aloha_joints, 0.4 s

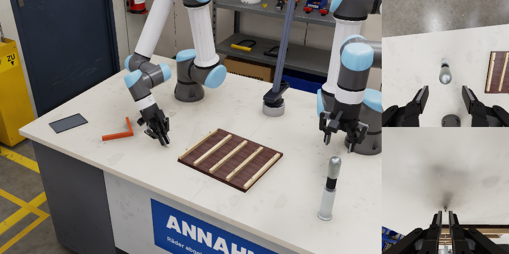R joints -15 11 136 141 59 -102, 484 -270 35, 5 52 -85, -100 9 0, 13. L joints -16 -4 102 98 90 -22, 540 417 293, 0 -1 -100, -10 -99 1, 63. Camera 1658 630 1026, -71 -46 -54, -54 84 -2
[-0.283, -0.066, 1.776, 1.707, 1.565, -0.384, 0.73, -0.267, 0.191, 2.381, 2.466, 1.033, -1.779, 0.15]

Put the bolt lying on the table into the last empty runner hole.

[-0.280, -0.065, 1.774, 1.706, 1.569, -0.382, 0.73, -0.272, 0.216, 2.386, 2.486, 1.024, -1.795, 0.15]
